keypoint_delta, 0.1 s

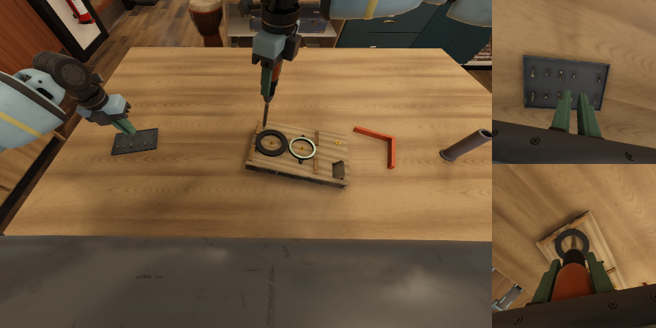R 59 266 384, -1 100 1, 51 0 86, 37. L -384 428 386, 8 99 9, 99 -9 7, 11. Base. Camera 489, 0 86 51, 100 0 0

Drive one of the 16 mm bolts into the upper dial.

R505506503519501531481501468 L489516516484503485484499482 B500500500
